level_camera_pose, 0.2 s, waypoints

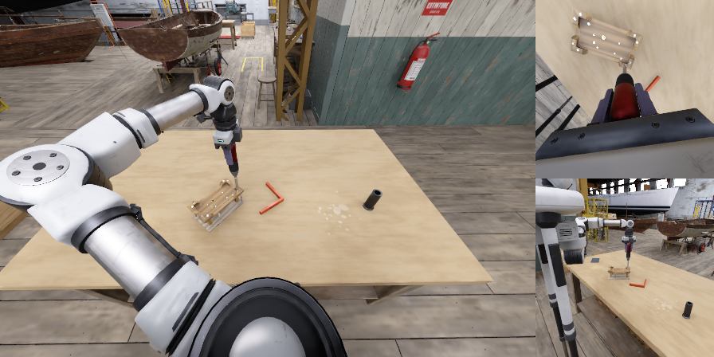R -127 402 491, 0 100 0, 15 0 99, 36. Base. Head 0 46. Camera 681, 0 72 69, 100 0 0
R468600373500600500515500599036 B500500500 E500500

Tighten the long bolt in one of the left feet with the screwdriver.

R467602373500600500515500599000
